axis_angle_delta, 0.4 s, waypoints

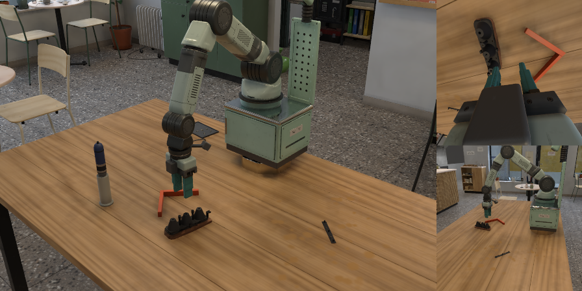R 462 35 100, 0 2 -100, -10 -99 -2, 42. Camera 1294 986 883, -65 -62 -45, -69 73 -1

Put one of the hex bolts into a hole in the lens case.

position: -3.5 -9.6 1.8; rotation: 0.14 -0.13 0.98 9.0; gripper: 1.5
